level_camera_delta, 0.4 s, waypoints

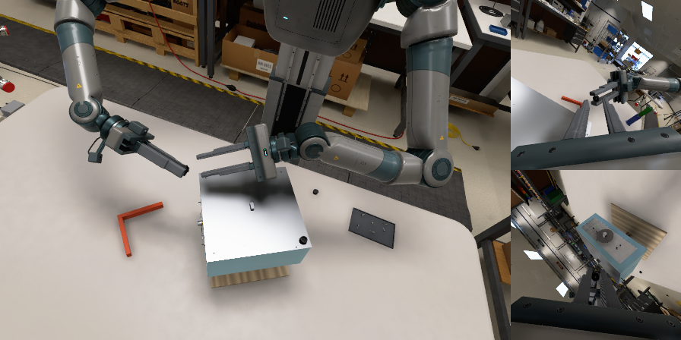R -110 559 431, 89 23 -40, 16 67 72, 18. L -54 536 436, -94 34 -10, -31 -67 68, 32. Base. Camera 805, 10 77 63, 99 -13 0

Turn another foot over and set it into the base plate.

R498501495502502499482 L464515494500500500500 B500500500
